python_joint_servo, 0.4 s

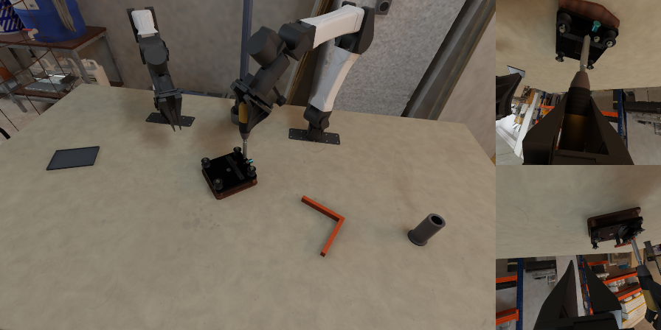R joints 32 -46 142 33 87 -3, 263 -166 132, 63 45 -63, -59 81 -1, 16. L joints 45 -18 112 41 90 0, 291 66 196, 50 -51 -70, 72 70 0, 34. Camera 841 160 618, -68 -11 -73, -17 99 1
right.servo_j([0.556, -0.797, 2.484, 0.569, 1.518, -0.055])
right.gripper.move(0.016)
left.servo_j([0.792, -0.318, 1.956, 0.713, 1.567, -0.006])
left.gripper.move(0.034)

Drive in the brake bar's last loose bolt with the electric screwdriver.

left.servo_j([0.792, -0.311, 1.954, 0.713, 1.567, -0.007])
left.gripper.move(0.024)
